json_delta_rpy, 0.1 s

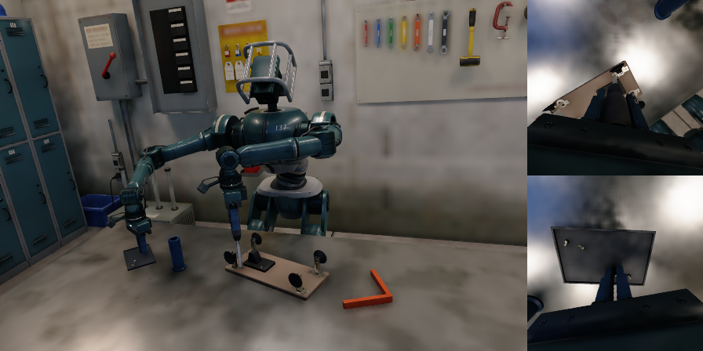R 519 -368 17, 0 0 -100, -48 -88 0, 7. L 549 36 171, 1 -2 -100, -86 -51 0, 35. Base. Camera 1493 541 677, -87 -36 -32, -35 93 -10

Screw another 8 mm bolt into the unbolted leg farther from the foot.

{"right": {"position": {"x": 1.1, "y": -0.4, "z": 0.0}, "grip": 0.07}, "left": {"grip": 0.00}}
